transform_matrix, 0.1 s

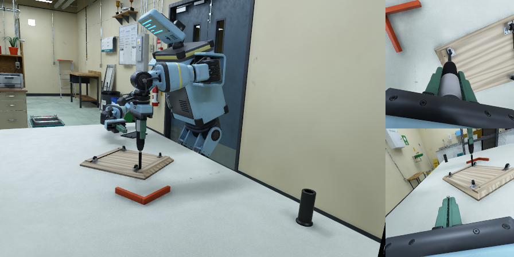R 447 87 79, -17 97 -17, 99 17 -2, 2. L 540 520 163, -1 0 -100, -1 -100 0, 31. Base. Camera 966 1506 419, -55 -81 -20, -83 55 6
right matrix: -0.007 0.986 -0.168 0.447 0.172 0.167 0.971 0.087 0.985 -0.022 -0.171 0.079; gripper: 0.002
left matrix: 1.000 -0.008 -0.010 0.540 -0.008 -1.000 0.003 0.520 -0.010 -0.003 -1.000 0.163; gripper: 0.031
base: 0.000 0.000 0.000

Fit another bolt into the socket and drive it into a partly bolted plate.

right matrix: -0.031 0.984 -0.173 0.449 0.156 0.176 0.972 0.088 0.987 0.003 -0.159 0.080; gripper: 0.000
left matrix: 1.000 -0.009 -0.006 0.539 -0.009 -1.000 0.004 0.520 -0.007 -0.004 -1.000 0.154; gripper: 0.000
